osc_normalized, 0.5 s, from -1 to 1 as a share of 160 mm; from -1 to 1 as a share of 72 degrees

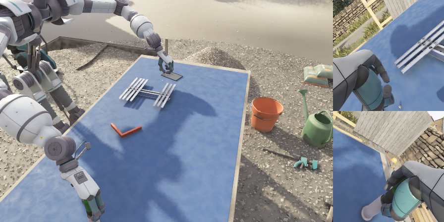R 817 -802 134, 9 -18 -98, 87 -46 17, 38, tips 21 30 153, 33 87 154, 9 90 154. L 720 375 83, 0 0 -100, -98 20 0, 0, tips 24 -44 133, 27 -72 135, 9 -54 93. Base. Camera 1222 -1229 968, -24 77 -59, 95 30 2

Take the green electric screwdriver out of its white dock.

[-0.005, -0.011, 0.024, 0.033, -0.018, 0.007, 0.19, 0.000, -0.028, 0.000, -0.001, 0.028, 0.002, 0.000, 0.026, 0.002, 0.000, 0.000, 0.000, 0.000, 0.000, 0.000, 0.99, 0.000, 0.000, 0.000, 0.000, 0.000, 0.000, 0.000, 0.000, 0.000, 0.000, 0.000, 0.000]
